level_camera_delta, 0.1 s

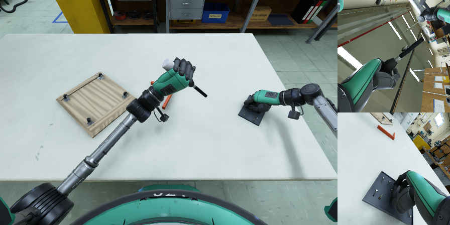R 389 565 381, -7 100 5, -80 -9 60, 0, tips 18 40 104, 20 53 106, 6 45 63, -10 43 56, -22 41 51. L 60 294 386, 36 -22 91, -74 53 42, 0, tips 35 -64 102, 20 -37 68, 6 -36 68, -9 -32 64, -22 -31 61. Base. Head 0 52. Camera 562, 0 84 54, 100 0 0

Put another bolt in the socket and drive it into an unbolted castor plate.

R500500498499500499501t500502500i500497499m500500500r500500500l500500500 L500500500499500500500t500498500i501491489m499491492r499490492l500491488 B500500500 E500500
